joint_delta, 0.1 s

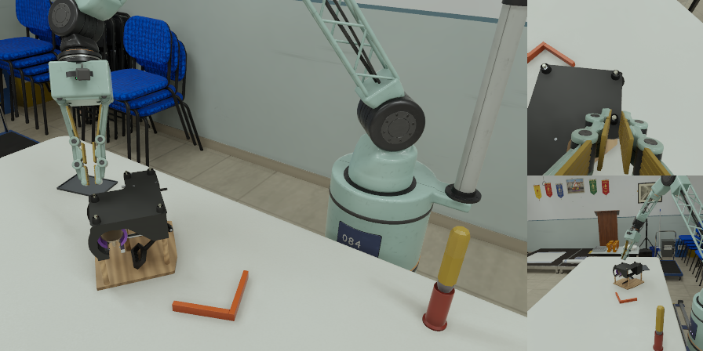R joints 52 31 104 39 57 53, 606 -457 982, 36 39 -85, 76 -65 3, 14. Torso joints 6. Base. Camera 1098 312 1461, -73 -47 -49, -55 83 2

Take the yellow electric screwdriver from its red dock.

R500499499499502502500 B500500500
